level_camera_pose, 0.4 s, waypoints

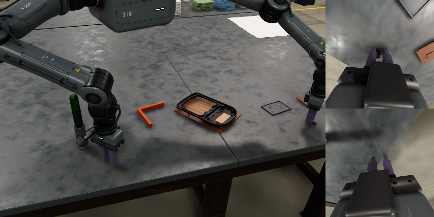R -169 666 689, 0 100 0, 87 0 -49, 22. L 640 738 1017, 1 100 0, 58 -1 82, 22. Base. Camera 758, 0 56 83, 100 0 0
R458667422500600500587500451022 L660684504501600500558499582022 B500500500

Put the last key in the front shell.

L660687504501600500558499582022
